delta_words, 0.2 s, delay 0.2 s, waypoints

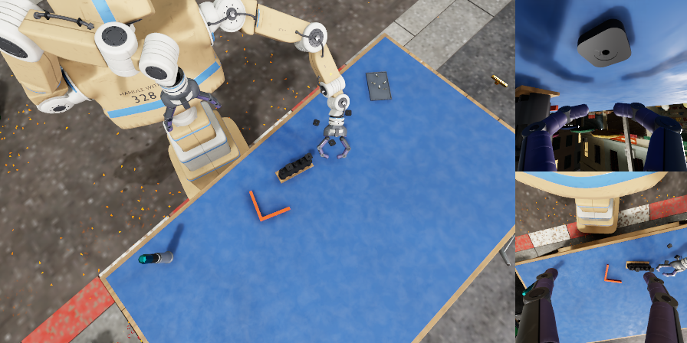R -211 668 356, 0 100 0, 89 0 46, 126, tips 0 -74 146, 0 74 147. L 262 1106 369, -3 58 -81, 100 -1 -5, 32, tips 0 25 130, 0 -24 131. Base. Camera 1136, -5 96 28, 100 5 0

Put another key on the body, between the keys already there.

R away 1 L up 3 away 3 tipaway 4 cw 2 tipright 4 open 1t500500500i500500500
